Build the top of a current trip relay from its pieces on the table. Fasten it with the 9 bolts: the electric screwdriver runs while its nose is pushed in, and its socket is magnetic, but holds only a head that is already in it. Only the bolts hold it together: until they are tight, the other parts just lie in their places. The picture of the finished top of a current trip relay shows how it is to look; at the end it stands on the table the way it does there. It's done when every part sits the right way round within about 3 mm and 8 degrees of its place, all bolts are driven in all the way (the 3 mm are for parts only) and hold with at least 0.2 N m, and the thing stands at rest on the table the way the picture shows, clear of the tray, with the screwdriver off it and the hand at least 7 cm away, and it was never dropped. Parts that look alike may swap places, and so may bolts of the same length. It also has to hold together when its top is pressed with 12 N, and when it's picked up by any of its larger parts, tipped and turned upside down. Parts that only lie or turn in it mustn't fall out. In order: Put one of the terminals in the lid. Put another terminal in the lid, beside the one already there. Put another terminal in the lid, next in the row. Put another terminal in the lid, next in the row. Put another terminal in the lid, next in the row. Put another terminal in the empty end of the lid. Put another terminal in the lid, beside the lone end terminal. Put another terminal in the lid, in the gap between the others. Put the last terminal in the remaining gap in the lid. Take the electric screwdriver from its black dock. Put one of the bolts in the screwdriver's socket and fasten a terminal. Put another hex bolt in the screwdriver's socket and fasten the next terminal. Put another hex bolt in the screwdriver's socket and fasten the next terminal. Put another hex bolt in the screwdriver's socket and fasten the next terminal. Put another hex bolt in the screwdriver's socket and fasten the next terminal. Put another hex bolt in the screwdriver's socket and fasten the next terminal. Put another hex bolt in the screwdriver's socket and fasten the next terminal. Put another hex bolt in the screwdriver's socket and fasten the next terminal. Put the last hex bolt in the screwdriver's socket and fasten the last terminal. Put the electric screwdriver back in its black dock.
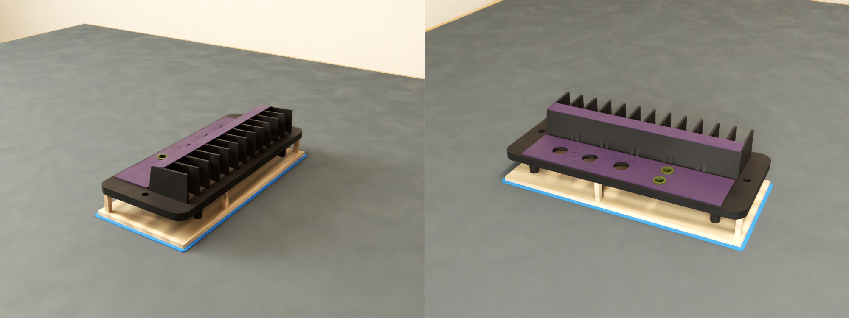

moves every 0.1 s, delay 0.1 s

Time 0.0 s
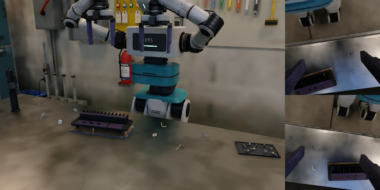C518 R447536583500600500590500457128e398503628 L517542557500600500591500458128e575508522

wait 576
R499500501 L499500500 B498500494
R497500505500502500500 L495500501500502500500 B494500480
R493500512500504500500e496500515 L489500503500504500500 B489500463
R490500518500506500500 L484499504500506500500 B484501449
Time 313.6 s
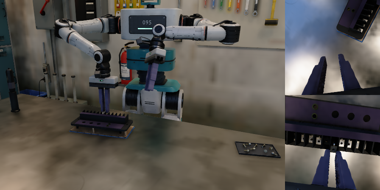C518 R457611530501600500404501528012e401515573 L508577509482590462466531589028e595517522

R500502500502500504500
hold
R500499500499500498500
R500500500498500494500
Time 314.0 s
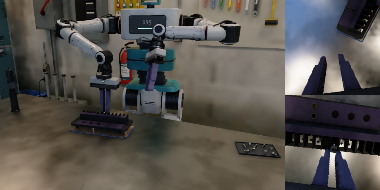C518 R457611530499600501404498528012e403515572 L508577509482590462466531589028e595517522

R500501500498500492500
R500501500499500496500
R500500500500500503500
R500500500501500507500
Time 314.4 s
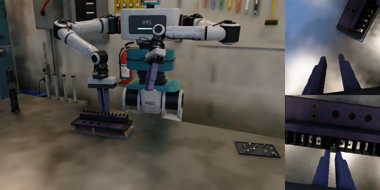C518 R456612530503600500404503528012e400515574 L508577509482590462466531589028e595517522

R500500500502500507500
hold
R500501499499500498500 L500500500
R500501500498500493500
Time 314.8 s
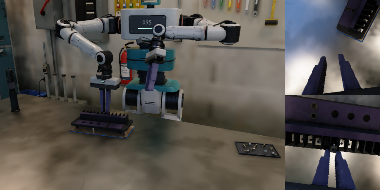C518 R457612530498600501404498528012e403515572 L508577509482590462466531589028e595517522

R500501500498500492500
hold
R501501500501500503500
R501501500502500507500
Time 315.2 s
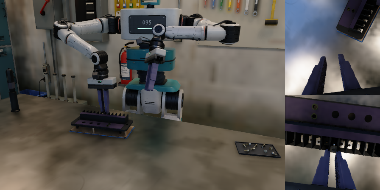C518 R456612530503600500404503528012e400516574 L508577509482590462466531589028e595517522

R501500500502500507500
R500501500
R500501499499500497500
R499502499499500495500
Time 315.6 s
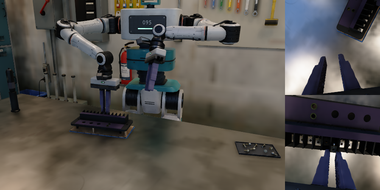C518 R457613530499600501404499528012e403516572 L508577509482590462466531589028e595517522

R499503500
R500503500
hold
hold
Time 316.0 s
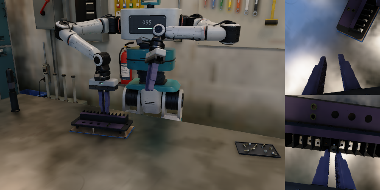C518 R456614530501600501404501528012e402517573 L508577509482590462466531589028e595517522

hold
hold
hold
hold
hold
hold
R500500500500500500515
R500500500500500500507
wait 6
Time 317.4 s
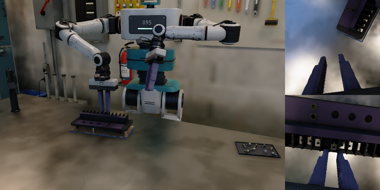C518 R456614530501600501404501528019e402517573 L508577509482590462466531589028e595517522

hold
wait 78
R500499500 L501500500500499500482
R501496501 L506502497501496501500
R501492503 L512504493503492502500
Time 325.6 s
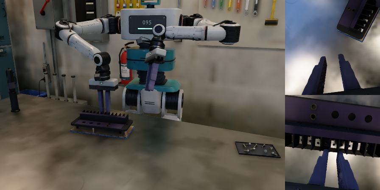C518 R457613530501600501404501528019e402516573 L509577509482591462464530588013e596517522

R499485505 L523508488506486504500
R496479507500501500531 L532513485508479506500
R488477510500505500500 L538515481509474508500
R478479513500509500500e482485520 L541516479510472508500
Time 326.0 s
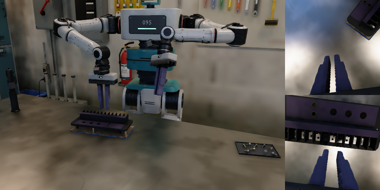C518 R454604533501600500405501532019e397512577 L523582502485593467436516576010e608520528

R468481513500512500500 L542517478510471507500
R460484513501514500500 L542518478509470506500
R456486514501516500500 L543517479509470505500
R456486513500516501500 L543515479509471505500
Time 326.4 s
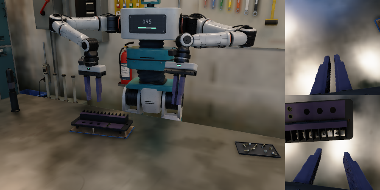C518 R437597539501600500414501551050e387507592 L542590492488596475408499540010e620522536

R456487514501516501500 L543516479508470504500
R456488515501516500500 L543517479508470503500
R455488516500516500500 L542518479508470503500
R455487517500516501500 L542517479507469502500
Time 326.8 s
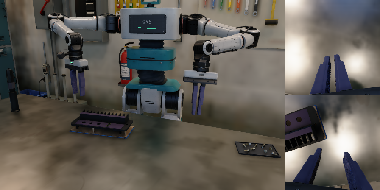C518 R417591546501600499429501571050e381506610 L561598483492598484401491494010e625523540

R457485517501516501500 L542516478507469501500
R458485516501516500500 L541515478507469501500
R456487515500516501500 L541514478506469500500
R456488515501516501500 L542515478506470499500
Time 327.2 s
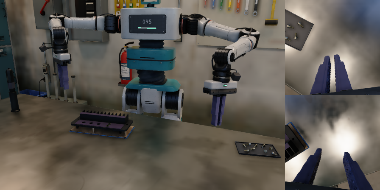C518 R398584553501600499449501586050e378507625 L580605473496600492416492447010e624525540

R456487516501516500500 L540516479506471499500e489503489
R455485515500516500500e501504522 L537517480505473499500
R454485516500516501500 L528517484503480498500
R455485516500516501500 L518517490501487498500
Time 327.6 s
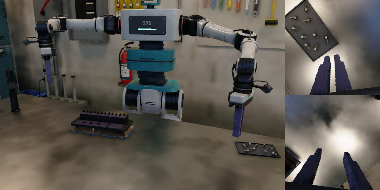C518 R377578560501600499472501596050e379508635 L596612465499600500443499418010e617527535

R456487516501516501500 L509514494500493499500
R456486515501516501500 L503509498500498499500
R456486516500516501500
R456487516500516501500 L501501500
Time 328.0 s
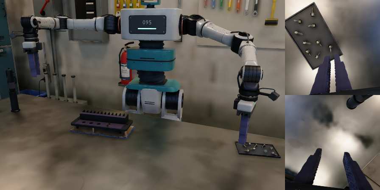C518 R358572567501600499497501600050e379509639 L598617464500600501448500414010e615529533

R456487515500516501500
R455487514501516501500
R455486515501516501500
R456485516500515501500
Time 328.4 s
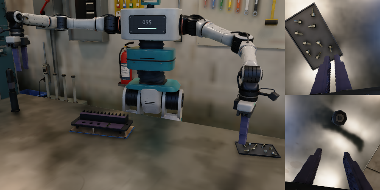C518 R338566574501600500522500597050e379508636 L598617464500600500448500415010e615529534

R459486515500514501500
R463489513500513501500e500489480
R473492509500510502500
R483494505501506502500
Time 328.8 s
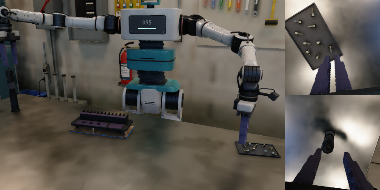C518 R322561580500600499541501591050e379504629 L598617464500600500448500415010e615529534

R492498502
hold
hold
hold
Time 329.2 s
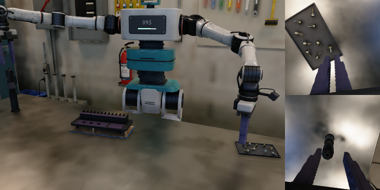C518 R320560580500600500543500591050e379503626 L598616464500600500448500415010e615529534

hold
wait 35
R501501499500501500500 L501502499
R502502497500503500500 L503505498500501500500
R503505495500504500500 L504508498500502500500
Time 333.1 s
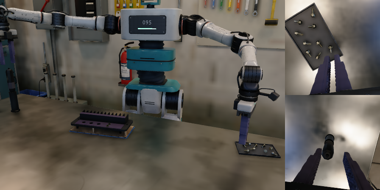C518 R320560580499600500544500590050e379504627 L599617463500600500448500415010e614530533

R504507492499505500500 L504510498500503500500
R504511492499506500500 L504511499
R504515493500506500500 L503511500500501500500
R503522495500504500500 L501509500
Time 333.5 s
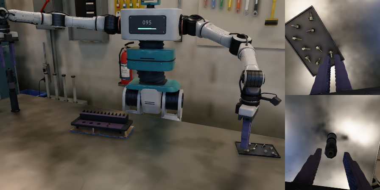C518 R322564577499600500551501586050e379505627 L601622463500600501445501416010e612532533

R502528496500502500500 L500507499
R501532499 L500505500
R500534500 L500504500
R499533500
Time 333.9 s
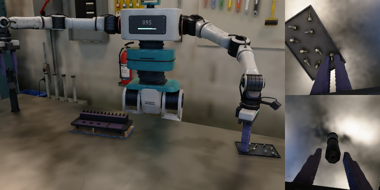C518 R323577576499600500553500585050e378508627 L601624463500600500445500417010e611533532

R500530499
R500524499
R500518501
R500511501
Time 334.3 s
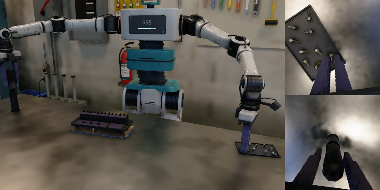C518 R323590576499600500553500585050e378511625 L601625463500600500445500417010e611533532

R500506500
hold
hold
R500500501500500500460 L500500500500500500490
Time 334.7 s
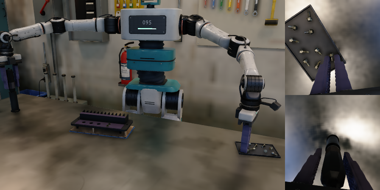C518 R323592576499600500553500585050e378512625 L601625463500600500445500417010e611533532

R500500501500500500460
R500500500500500500460
hold
R500500500500500500460
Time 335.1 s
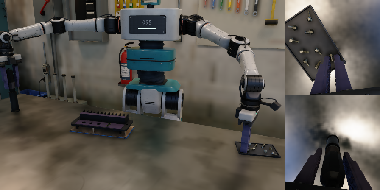C518 R323592576499600500553500585033e378512625 L601625463500600500445500417004e611533532

R500500500500500500467
hold
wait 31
R500497500 L500498500
R500492500 L500495500
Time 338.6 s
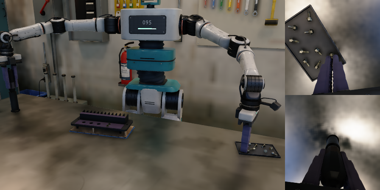C518 R323592576499600500553500585033e378511625 L600625463500600500445500417004e611533532

R500482500 L498491501500502501500
R501471500 L495487504500505502500
R501463500 L487486507501510504500
R501460499 L478487512503517507500
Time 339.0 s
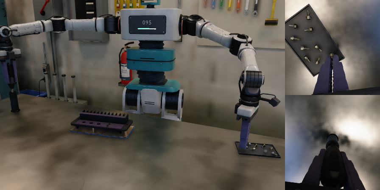C518 R323581576499600500553501585033e378509627 L597619464497600501438499422004e614531534

R501459499 L470491516503523509500
R500459499 L465494518502527511500
R505461498500499499500 L463495520501529512500
R513467495500497499500e501489500 L462495520500530513500
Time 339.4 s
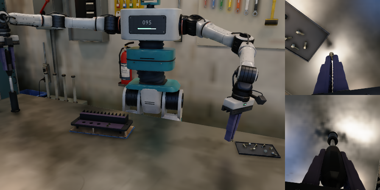C518 R324563575500600500553500585033e379505626 L582616472484598508413489452004e617530535

R523475491500494499500 L463496520500529514500
R534482487500491498500 L464496520499529514500
R542487485501489497500 L463495520497529515500
R545489484500488497500 L463495520496528516500
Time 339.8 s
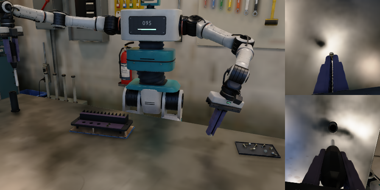C518 R338555570502600500542499591033e379504630 L566614481468593516405469495004e617533536

R547490483500488497500 L463495520494527516500
R548490483500488497500 L464494521493526516500
R548492483500488496500 L465493521492526517500
R547493483499488496500 L465493521492526518500
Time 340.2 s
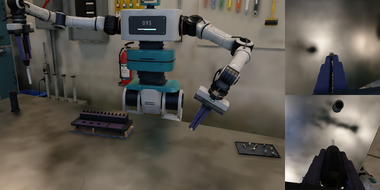C518 R358551563505600501524498597033e379504630 L549611490454586523422449537004e617536538

R547494483499487496500 L464493520491525518500
R547495482499487496500e501493491 L464493521489524519500
R548496482499488497500 L464493521488523519500
R549495482499488497500 L464494519488522519500
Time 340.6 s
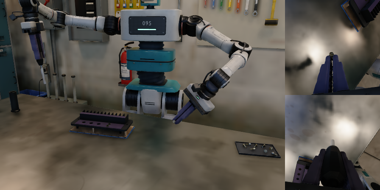C518 R379549555510600501505499600033e379501627 L533608499441575530459440569004e616542539

R550496482499488496500 L464494519487521520500
R550498481499488496500 L464492519486520521500
R550498481498488497500 L464491519485519521500
R548497483498487497500e504490478 L464492519484518521500
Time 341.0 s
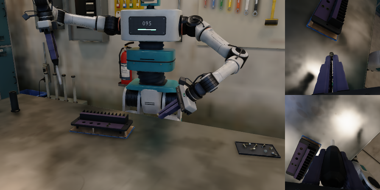C518 R401548547513599502486500599033e380499618 L517605508430562536502452587004e612548540

R548497483498487496500 L465492519484517521500
R548499483498488496500 L469493517484515519500
R548500483498488496500 L476495514487511515500
R547499482498488497500 L484496509492507510500
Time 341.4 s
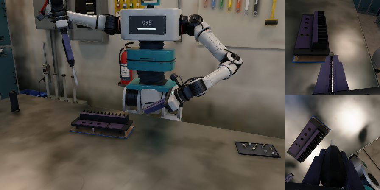C518 R423548540518598502467504594033e383495607 L503602515423550539533478592004e607555542

R547499482498488497500e513491470 L492498505496504506500
R548499482498488496500 L497500502
R548499482497489496500
R548500484497489497500
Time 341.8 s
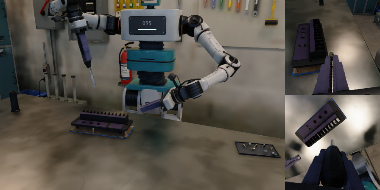C518 R444548532522597503451508587033e389492593 L501602517422547541537483591004e606556542

R548502484497488497500
R548504482497488497500
R548504481497488496500e524498470
R548505483497489496500
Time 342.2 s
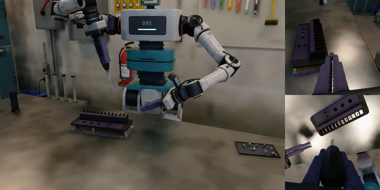C518 R466550524526596504436514575033e399492578 L501602517422547540537483591004e605556542

R546506484496489497500
R542508484496490497500
R535510487497492497500
R526512491498494498500
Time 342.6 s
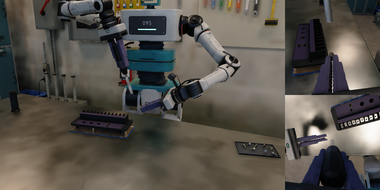C518 R485554518529596504426520564033e411494567 L501602517422547540537483591004e606556542

R516512495498496499500
R507509499
R502505501
hold
